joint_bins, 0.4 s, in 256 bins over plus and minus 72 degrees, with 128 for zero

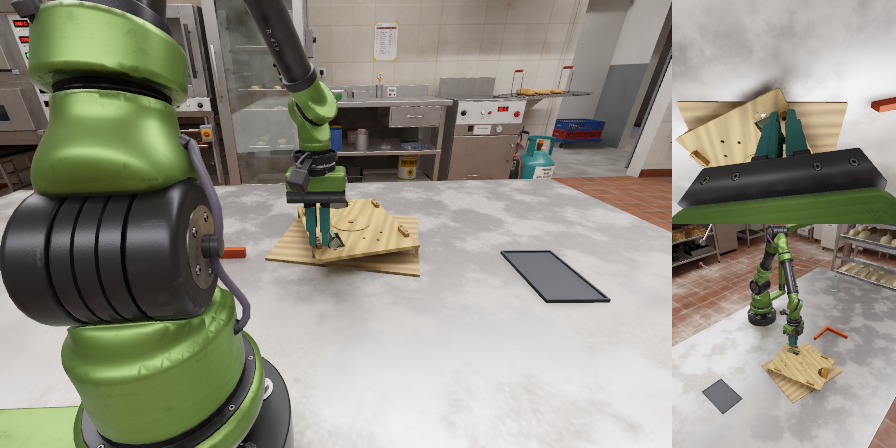R joints -3 20 -24 124 1 45 -38, 319 -105 57, 0 0 -100, 6 100 0, 11. Camera -174 -122 314, 90 -2 -43, -3 -100 -1

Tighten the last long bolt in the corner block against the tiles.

133 127 134 128 124 128 106 30
